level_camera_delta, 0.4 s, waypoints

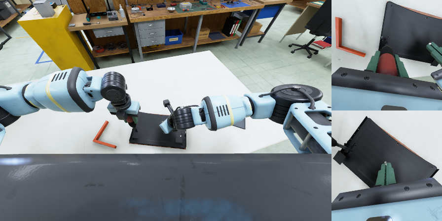R -8 525 270, -35 87 36, 71 0 70, 2. L -162 454 251, 0 100 -2, 99 0 -11, 36. Base. Head 0 56. Camera 1364, 0 83 56, 100 0 0

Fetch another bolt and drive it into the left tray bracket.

R494537501501499500498 L501503500500500499464 B500500500
